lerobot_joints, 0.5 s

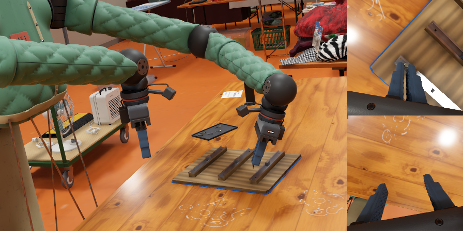R joints 95 54 -112 127 -99 74 44, 600 -213 201, 0 0 -100, 50 -87 0, 60. L joints 68 22 -83 74 92 -90 -109, 813 14 75, -38 -12 -92, -34 94 2, 6. Torso joints 753. Camera 1190 -1274 635, -41 87 -29, 91 38 -15
{"right_j1.pos": 94.9, "right_j2.pos": 53.8, "right_j3.pos": -111.7, "right_j4.pos": 126.9, "right_j5.pos": -99.3, "right_j6.pos": 74.2, "right_j7.pos": 43.8, "right_grip.pos": 54, "left_j1.pos": 67.9, "left_j2.pos": 21.7, "left_j3.pos": -83.4, "left_j4.pos": 73.6, "left_j5.pos": 92.4, "left_j6.pos": -90.5, "left_j7.pos": -109.3, "left_grip.pos": 6, "t1.pos": 753.1}

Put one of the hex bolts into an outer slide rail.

{"right_j1.pos": 94.9, "right_j2.pos": 53.9, "right_j3.pos": -111.7, "right_j4.pos": 126.8, "right_j5.pos": -99.3, "right_j6.pos": 74.2, "right_j7.pos": 43.7, "right_grip.pos": 54, "left_j1.pos": 67.7, "left_j2.pos": 21.4, "left_j3.pos": -84.5, "left_j4.pos": 72.7, "left_j5.pos": 92.4, "left_j6.pos": -89.5, "left_j7.pos": -110.0, "left_grip.pos": 0, "t1.pos": 752.5}
